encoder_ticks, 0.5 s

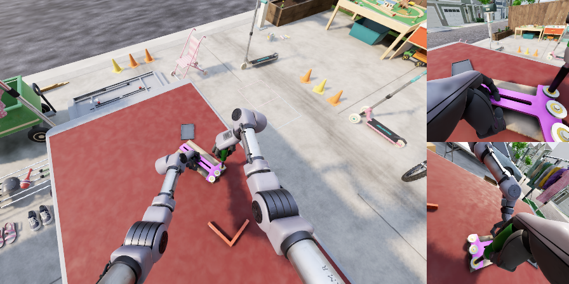R joints 51 -12 43 30 -94 -85, 603 -49 924, -4 0 -100, -12 99 1, 20, tips 16 32 124, 22 67 125, 5 67 125, -12 43 56, -28 40 51. L joints 34 -7 42 28 -45 -7, 623 78 777, -12 -50 -86, -99 10 8, 5, tips 16 -32 108, 22 -60 110, 5 -44 74, -11 -40 66, -27 -38 59. Torso joints 528. Base. Head 0 58. Camera 229 0 1628, 53 0 -85, 0 -100 0
2626,1914,2537,2388,975,1084,20,16,32,124,22,67,125,5,67,125,-12,43,56,-28,40,51,2433,1963,2523,2369,1536,1974,5,16,-32,108,22,-60,110,5,-44,74,-11,-40,66,-27,-38,59,528,0,0,2048,2047,2708

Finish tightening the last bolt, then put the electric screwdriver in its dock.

2618,1913,2557,2384,962,1092,5,20,61,112,21,52,120,5,50,117,-12,43,56,-27,40,51,2434,1963,2515,2368,1538,1973,8,16,-32,108,23,-67,113,5,-44,74,-11,-40,66,-27,-38,59,528,0,0,2048,2049,2708
